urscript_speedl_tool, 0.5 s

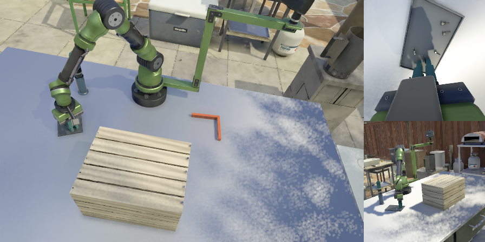R -354 824 598, -3 100 3, 66 0 75, 11. Camera 840, 9 77 63, 99 -12 0

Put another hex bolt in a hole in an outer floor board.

speedl(in_tool([0.000, 0.000, 0.000, 0.00, 0.00, 0.00]), a=5)
rq_move(255)
